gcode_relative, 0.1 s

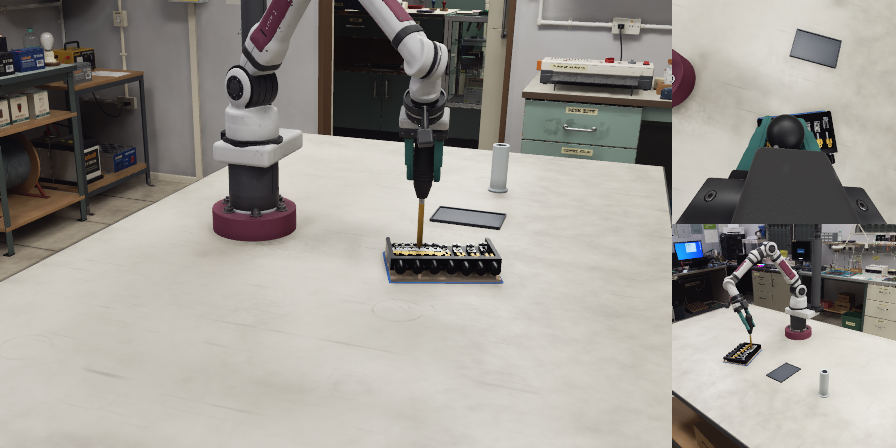R 356 -41 163, -8 46 -88, 98 17 0, 36. Camera 661 -1350 532, -32 89 -33, 94 34 1

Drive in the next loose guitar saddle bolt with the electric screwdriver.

G91 G1 X0.0 Y0.0 Z0.0 A0.0 B0.0 C0.0 S0.2
